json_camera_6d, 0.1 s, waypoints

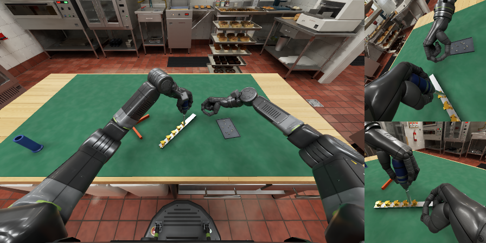R 115 -39 646, -57 72 38, -54 -69 49, 0, tips 17 43 106, 19 51 108, 7 45 63, -10 43 56, -22 41 51. L 12 -66 617, 2 65 76, -71 55 -45, 25, tips 16 -26 124, 24 -65 125, 7 -66 125, -10 -43 56, -22 -41 51. Base. Head 0 46. Camera 593, 0 -65 -76
{"right": {"position": [0.115, -0.039, 0.646], "rotation": [-0.616, -0.071, -0.785, -0.541, -0.686, 0.487], "gripper": 0.000, "thumb": [0.017, 0.043, 0.106], "index": [0.019, 0.051, 0.108], "middle": [0.007, 0.045, 0.063], "ring": [-0.010, 0.043, 0.056], "little": [-0.022, 0.041, 0.051]}, "left": {"position": [0.012, -0.066, 0.617], "rotation": [0.708, 0.528, -0.469, -0.706, 0.550, -0.447], "gripper": 0.025, "thumb": [0.016, -0.026, 0.124], "index": [0.024, -0.065, 0.125], "middle": [0.007, -0.066, 0.125], "ring": [-0.010, -0.043, 0.056], "little": [-0.022, -0.041, 0.051]}, "base": [0.000, 0.000, 0.000], "head": [0.000, 0.797]}

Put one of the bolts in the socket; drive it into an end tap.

{"right": {"position": [0.091, -0.057, 0.670], "rotation": [-0.391, -0.379, -0.839, -0.511, -0.668, 0.541], "gripper": 0.000, "thumb": [0.020, 0.060, 0.094], "index": [0.022, 0.036, 0.096], "middle": [0.007, 0.045, 0.063], "ring": [-0.010, 0.043, 0.057], "little": [-0.021, 0.041, 0.052]}, "left": {"position": [0.012, -0.067, 0.616], "rotation": [0.701, 0.534, -0.473, -0.713, 0.546, -0.440], "gripper": 0.010, "thumb": [0.018, -0.058, 0.112], "index": [0.021, -0.048, 0.119], "middle": [0.006, -0.050, 0.119], "ring": [-0.011, -0.043, 0.056], "little": [-0.021, -0.041, 0.051]}, "base": [0.000, 0.001, 0.000], "head": [0.006, 0.806]}
